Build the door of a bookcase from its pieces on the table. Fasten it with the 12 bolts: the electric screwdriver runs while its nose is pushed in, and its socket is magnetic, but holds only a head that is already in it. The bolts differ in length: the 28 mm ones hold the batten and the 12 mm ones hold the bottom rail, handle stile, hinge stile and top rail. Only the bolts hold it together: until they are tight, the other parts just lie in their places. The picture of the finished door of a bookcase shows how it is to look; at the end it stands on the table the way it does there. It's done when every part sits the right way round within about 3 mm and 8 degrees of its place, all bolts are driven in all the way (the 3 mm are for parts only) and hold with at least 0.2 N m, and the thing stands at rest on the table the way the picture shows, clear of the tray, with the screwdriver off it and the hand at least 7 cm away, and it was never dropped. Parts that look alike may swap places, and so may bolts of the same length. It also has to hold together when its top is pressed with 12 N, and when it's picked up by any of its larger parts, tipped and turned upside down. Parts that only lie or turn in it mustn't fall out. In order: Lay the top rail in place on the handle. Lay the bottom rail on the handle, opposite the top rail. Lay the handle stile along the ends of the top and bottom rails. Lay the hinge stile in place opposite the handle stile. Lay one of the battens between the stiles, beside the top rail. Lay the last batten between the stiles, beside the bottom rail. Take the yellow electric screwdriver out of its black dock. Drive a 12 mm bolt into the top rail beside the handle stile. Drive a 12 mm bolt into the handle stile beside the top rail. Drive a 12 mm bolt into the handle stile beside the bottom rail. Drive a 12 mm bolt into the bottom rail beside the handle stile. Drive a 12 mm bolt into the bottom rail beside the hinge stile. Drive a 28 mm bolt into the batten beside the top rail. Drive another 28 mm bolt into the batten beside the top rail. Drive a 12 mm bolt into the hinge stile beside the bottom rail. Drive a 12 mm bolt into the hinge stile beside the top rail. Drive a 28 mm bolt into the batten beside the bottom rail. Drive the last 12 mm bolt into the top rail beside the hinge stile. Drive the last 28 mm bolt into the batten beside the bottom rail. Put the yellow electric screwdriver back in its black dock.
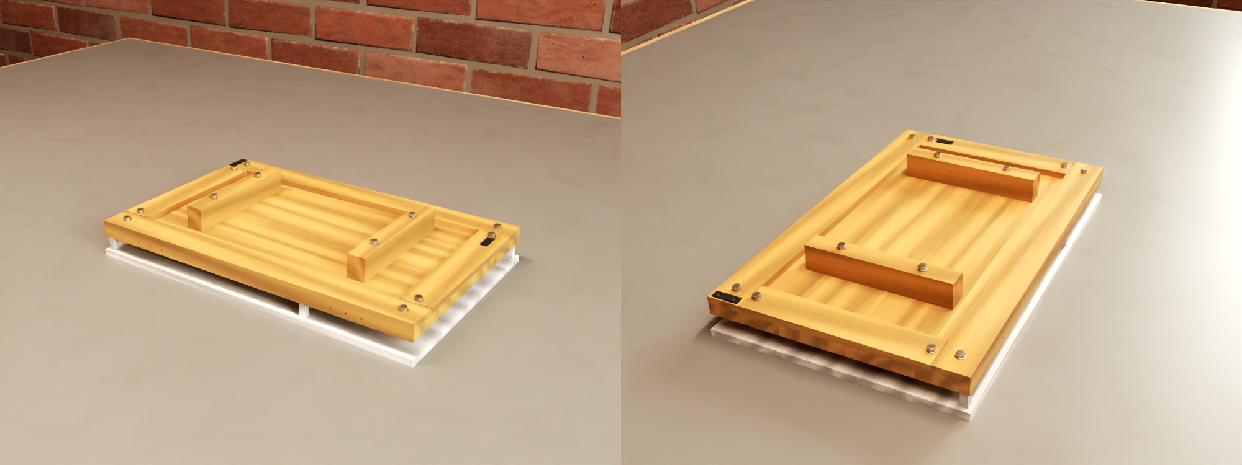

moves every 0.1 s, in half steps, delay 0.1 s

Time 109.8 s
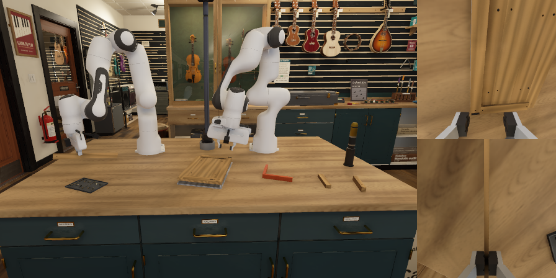C515 R341596534507600502568497427004e389457586 L522586528478597509403477512042e577455591

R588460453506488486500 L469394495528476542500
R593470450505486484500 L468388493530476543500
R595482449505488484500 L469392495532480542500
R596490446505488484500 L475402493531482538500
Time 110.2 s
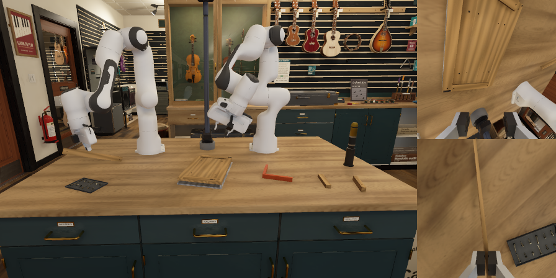C515 R363589523518598508574492433000e400455586 L514561527444580523417446485042e582453605

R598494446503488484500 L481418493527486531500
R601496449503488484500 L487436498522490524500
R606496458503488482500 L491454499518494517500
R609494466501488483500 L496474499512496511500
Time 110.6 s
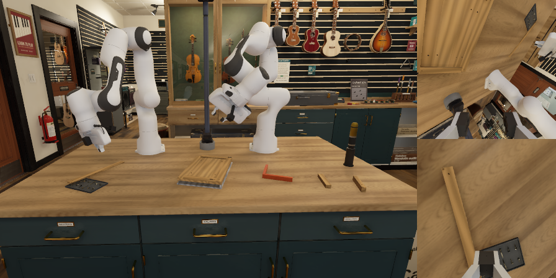C515 R382588514526596512578486439000e403455583 L512549526431567528427437472042e584453608

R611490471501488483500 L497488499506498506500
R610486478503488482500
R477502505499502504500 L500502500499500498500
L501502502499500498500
